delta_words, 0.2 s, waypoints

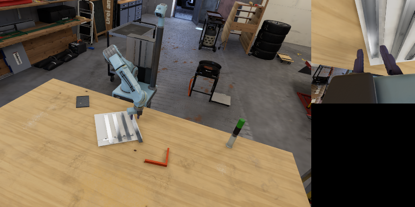R -22 880 1028, -3 100 9, -94 0 -33, 36. Base. Camera 1691, 7 58 81, 99 -12 0

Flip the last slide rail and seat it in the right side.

R left 7 down 15 near 12 tipnear 4 tipright 1 close 1 B500500500
